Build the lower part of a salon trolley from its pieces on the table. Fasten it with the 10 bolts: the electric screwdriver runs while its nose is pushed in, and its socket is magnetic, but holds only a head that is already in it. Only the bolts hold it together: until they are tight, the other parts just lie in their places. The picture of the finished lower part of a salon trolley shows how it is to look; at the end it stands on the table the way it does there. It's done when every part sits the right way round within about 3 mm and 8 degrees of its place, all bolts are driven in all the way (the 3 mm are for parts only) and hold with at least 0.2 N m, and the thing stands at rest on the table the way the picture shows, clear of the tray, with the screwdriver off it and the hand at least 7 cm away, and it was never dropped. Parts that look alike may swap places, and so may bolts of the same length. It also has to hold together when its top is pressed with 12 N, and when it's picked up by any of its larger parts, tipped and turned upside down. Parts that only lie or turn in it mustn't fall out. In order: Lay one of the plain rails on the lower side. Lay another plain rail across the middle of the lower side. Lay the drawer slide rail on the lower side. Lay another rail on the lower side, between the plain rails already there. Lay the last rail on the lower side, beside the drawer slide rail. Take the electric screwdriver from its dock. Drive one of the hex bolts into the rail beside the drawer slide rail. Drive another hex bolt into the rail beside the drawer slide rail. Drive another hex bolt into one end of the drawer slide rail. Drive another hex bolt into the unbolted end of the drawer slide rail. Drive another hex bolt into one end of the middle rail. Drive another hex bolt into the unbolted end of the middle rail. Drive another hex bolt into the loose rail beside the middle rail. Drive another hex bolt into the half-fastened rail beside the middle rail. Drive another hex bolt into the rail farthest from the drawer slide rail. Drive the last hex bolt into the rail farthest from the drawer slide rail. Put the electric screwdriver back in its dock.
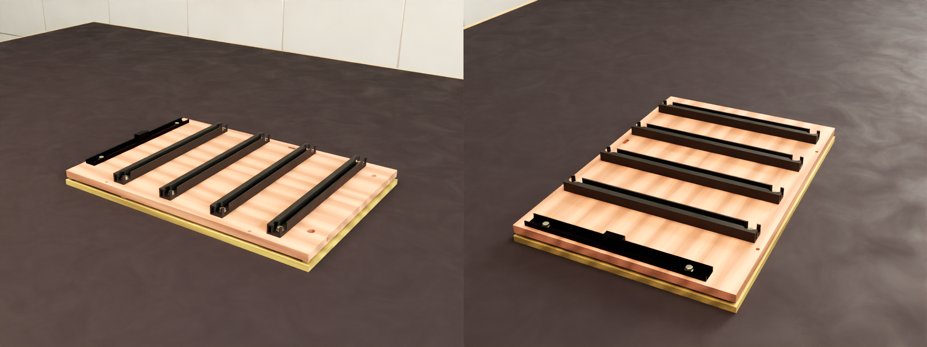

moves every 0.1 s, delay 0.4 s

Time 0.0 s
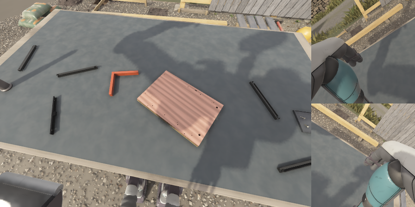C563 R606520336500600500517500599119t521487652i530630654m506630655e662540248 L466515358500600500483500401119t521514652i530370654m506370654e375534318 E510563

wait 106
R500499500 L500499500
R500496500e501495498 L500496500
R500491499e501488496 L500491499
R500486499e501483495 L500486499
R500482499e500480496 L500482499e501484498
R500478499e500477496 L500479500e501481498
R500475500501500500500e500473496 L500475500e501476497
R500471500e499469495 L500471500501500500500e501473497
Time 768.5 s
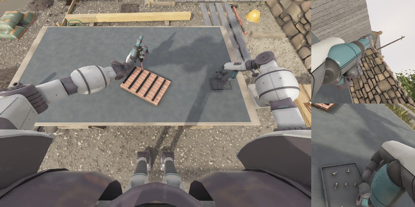C568 R624672372487598488422498563000t524544633i527573635m509555593e639610255 L494623385596475486488508401000t588384598i532450587m507456575e373595291 E500568

hold
hold
hold
hold
hold
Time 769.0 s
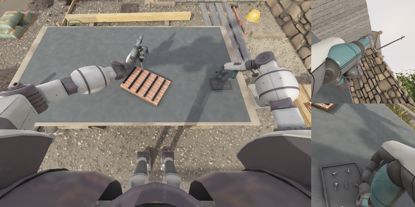C568 R624672372487598488422498563000t524544633i527573635m509555593e639610255 L494623385596475486488508401000t588384598i532450587m507456575e373595291 E500568

hold
L500500500
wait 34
L500500500
L500502500
L500504500
L501505500
L501505500499500500500
hold
hold
L500504500
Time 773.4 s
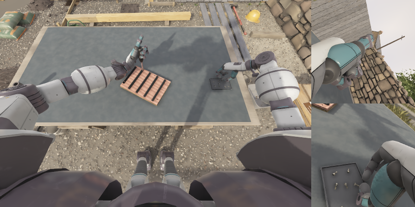C568 R624672372487598488422498563000t524544633i527573635m509555593e639610256 L495624386596476486488508401000t588384598i532450587m507456575e373596291 E500568

hold
hold
hold
hold
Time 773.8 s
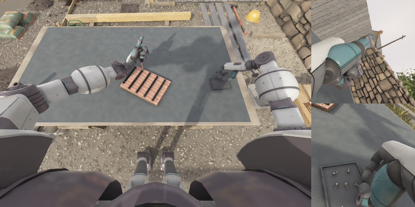C568 R624672372487598488422498563000t524544633i527573635m509555593e639610256 L495625386596477486488508401000t588384598i532450587m507456575e373596291 E500568

hold
Le503511493
L499504499
hold
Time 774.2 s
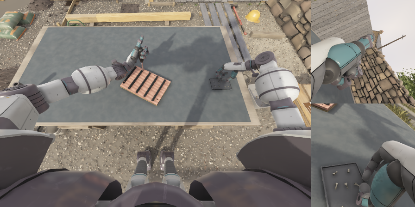C568 R624672372487598488422498563000t524544633i527573635m509555593e639610256 L495625386596477486488508401000t588384598i532450587m507456575e374596291 E500568

L499503500
hold
hold
L499504500
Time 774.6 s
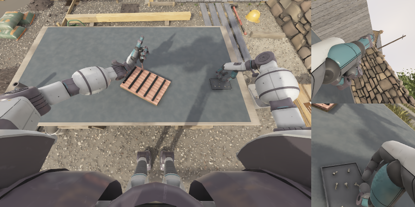C568 R624672372487598488422498563000t524544633i527573635m509555593e639610256 L495625385596477486488508401000t588384598i532450587m507456575e374598289 E500568

hold
hold
L499504500
hold
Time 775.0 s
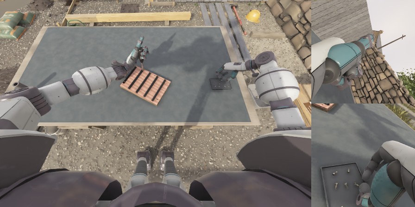C568 R624672372487598488422498563000t524544633i527573635m509555593e639610256 L495625386596477486488508401000t588384598i532450587m507456575e374598289 E500568

L499505500
hold
hold
hold
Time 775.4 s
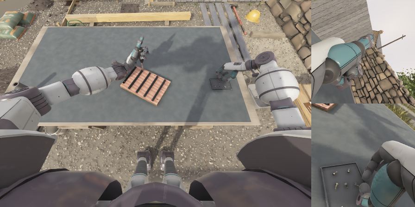C568 R624672372487598488422498563000t524544633i527573635m509555593e639610256 L495625386596477486488508401000t588384598i532450587m507456575e374598290 E500568

hold
L499504500
hold
hold
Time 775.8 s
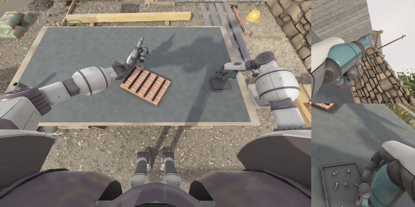C568 R624672372487598488422498563000t524544633i527573635m509555593e639610256 L495626386596477486488508401000t588384598i532450587m507456575e374598290 E500568

L499504500
hold
L499505500
hold
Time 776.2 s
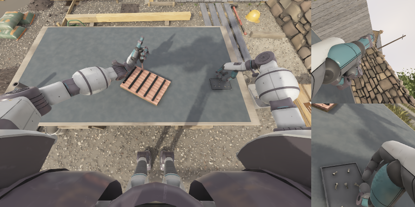C568 R624672372487598488422498563000t524544633i527573635m509555593e639610256 L495626386596477486488508401000t588384598i532450587m507456575e374598290 E500568

hold
hold
Lm500498495
hold
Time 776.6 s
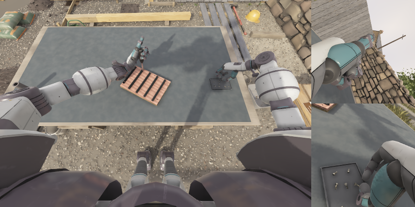C568 R624672372487598488422498563000t524544633i527573635m509555593e639610256 L495626386596477486488508401000t588384598i532450587m507456575e374598290 E500568

hold
hold
R499501500 Li500500496
R497503498
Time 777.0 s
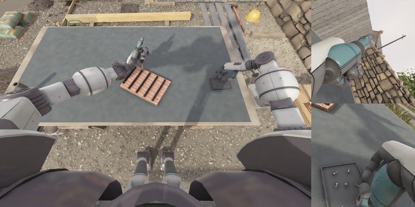C568 R624672372487598488422498563000t524544633i527573635m509555593e639610256 L495626386596477486488508401000t587384598i532450587m507456575e374598290 E500568

R495506496500501500500
R496508497
R498509499
R499507501
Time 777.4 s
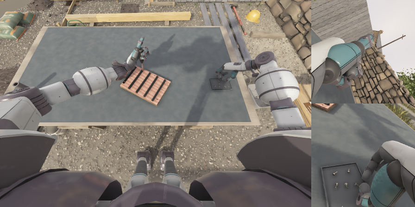C568 R623672372487598488422498563000t524544633i527573635m509555593e639611255 L495626386596477486488508401000t587384598i531450587m507456575e374598290 E500568

R499506501
R500505501
R500505500
hold
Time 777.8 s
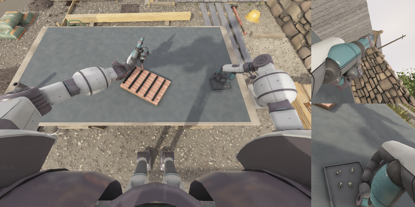C568 R622675371487598488423498564000t524544633i527573635m509555593e638612254 L495626386596477486488508401000t587384598i531450587m507456575e374598290 E500568

R500504500
Rt500499501 L499505500
Rt500501501i500499501
Rt500504501i500496501
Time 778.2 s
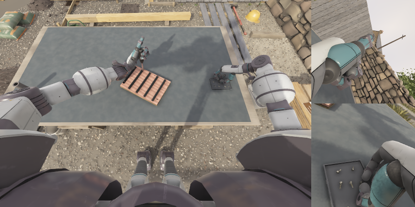C568 R622676371487598488423497564000t524544633i527572635m509555593e638612255 L495626386596477486488508401000t587384598i531450587m507456575e375598290 E500568

L498505501
Rt500504500i500495500
Rt500503500i501495500
Rt500503500
Rt500501499i500498498m500500499
Rt500503498i500496497m500499496
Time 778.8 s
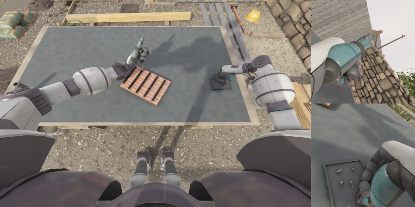C568 R622676371487598488423497564000t524548633i527569636m509555593e638612255 L495626386596477486488508401000t587384598i531450587m507456575e375598290 E500568

hold
Ri501496499m500500496
Rt501503499m500500496
Rm500500496
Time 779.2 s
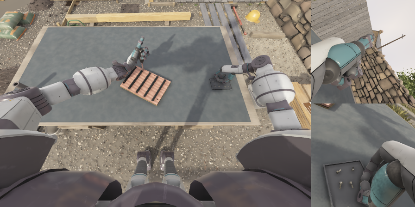C568 R622676371487598488423497564000t524550633i528567635m509555593e638612255 L495626386596477486488508401000t587384598i531450587m507456575e375598290 E500568

Rm500500496
Rm500500496
Rm500500496
Rm500500496
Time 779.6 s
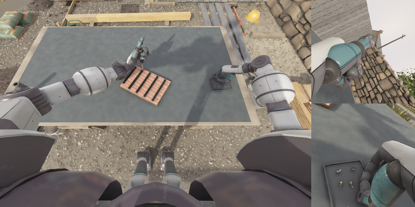C568 R622676371487598488423497564000t524550633i528566635m509554586e638612255 L495626386596477486488508401000t587384598i531450587m507456575e375598290 E500568

Rm500501497
Rm500501498
hold
Rm500501499
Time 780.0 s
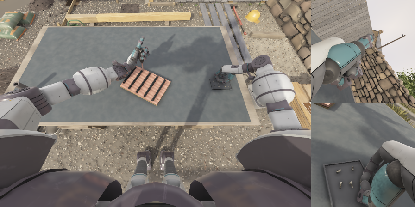C568 R622676371487598488423497564000t524550633i528566635m509554582e638612255 L495626386596477486488508401000t587384598i531450587m507456575e375598290 E500568

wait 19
R500502500 L498503501
L498502501
R500500500 L498501501499498499500
R500499499 L498500502499497499500
R500498500 L499499502499496499500
R500497501 L499499503500495499500
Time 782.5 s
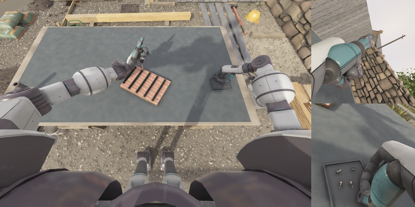C568 R622676371487598488423497564000t524550633i528566635m509556579e638612254 L495626386596477486488508401000t587384598i531450587m507456575e374598290 E500568

R500497500t501504498 L498499502500496500500
R501497500 L498498501500497500500
R500497500 L499498501500497500500
R500497500 L501498500500497501500
